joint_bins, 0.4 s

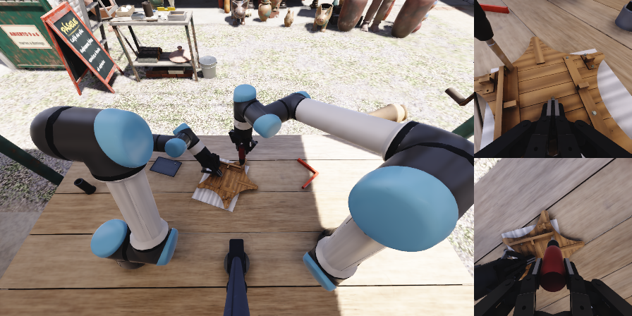R joints 32 8 102 109 90 67, 431 -29 211, -2 0 -100, -57 -82 1, 34. L joints 7 19 124 117 51 53, 409 93 42, -41 -58 -71, -82 57 0, 2. Camera -87 -1 855, 59 0 -81, -1 -100 0

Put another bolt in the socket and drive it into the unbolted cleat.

128 126 124 122 128 128 0 128 128 128 128 128 128 0
